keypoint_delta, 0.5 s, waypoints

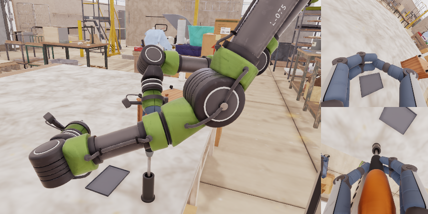R -19 338 617, -3 100 -3, -19 2 98, 19, tips 0 -16 144, 12 19 146, -12 21 147. L -267 335 610, -48 42 77, 59 -49 64, 0, tips 0 4 129, 12 -3 130, -12 -5 131. Base. Camera 565, 1 35 94, 100 -4 0

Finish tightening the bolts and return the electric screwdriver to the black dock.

R501560500497500514502499485t500520490i500483493m500483494 L500500500500500500500500500t500500500i500501499m500501500 B500500500
